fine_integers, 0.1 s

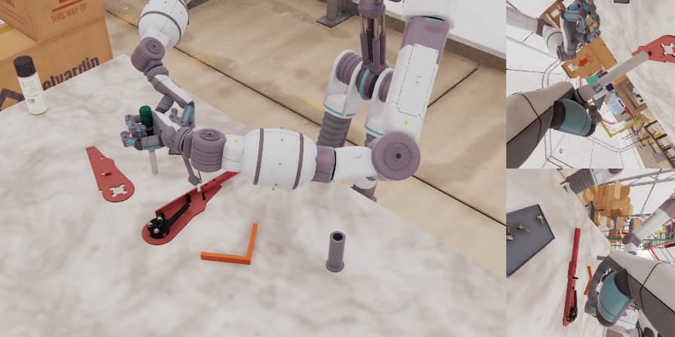R 560 -246 908, 68 40 -61, -55 83 -7, 0, tips 25 50 132, 28 68 135, 9 55 79. L 769 -180 1070, 79 -61 4, 61 79 -4, 0, tips 47 -77 128, 30 -52 80, 7 -50 80. Base. Camera 1337 900 1970, -52 -54 -66, -70 71 -3
55978,-24644,90841,-6838,21328,2428,0,2467,4958,13250,2836,6840,13502,893,5532,7902,76852,-18034,106952,4674,14804,-5556,0,4739,-7723,12795,2994,-5178,7965,703,-4982,8024,0,0,0

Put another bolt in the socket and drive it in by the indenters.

57042,-23200,92226,-5590,20127,2643,0,2772,6659,12223,3136,5141,12402,891,5535,7936,73142,-19669,110210,4330,14970,-5160,0,4614,-7953,12570,3061,-5868,7355,761,-5066,7937,5,-14,1
